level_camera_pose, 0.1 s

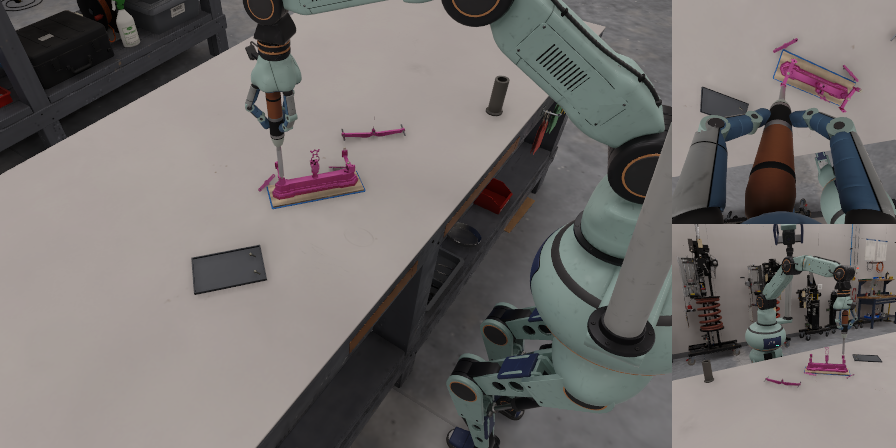R -119 605 860, -3 100 -2, 99 3 12, 22, tips 0 -25 145, 14 7 144, -14 6 144. Base. Camera 836, 0 73 69, 100 1 0
R470651465497600498599503512022t500500500i500500500m500500500 B500500500

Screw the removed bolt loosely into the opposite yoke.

R470651466498600498592503540007t500530483i476481481m521480482
